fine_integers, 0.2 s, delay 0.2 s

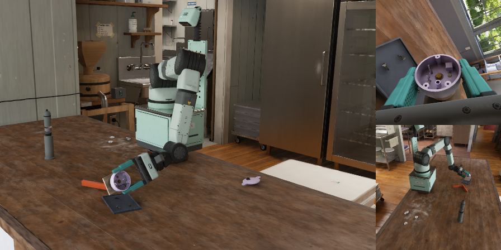R 456 292 81, 92 -20 -34, 25 -37 89, 68. Camera 1214 1442 597, -66 -71 -23, -74 68 1
45621,29239,8073,18124,10340,10811,6778

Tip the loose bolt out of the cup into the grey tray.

45679,29379,6677,15871,12694,9038,5809
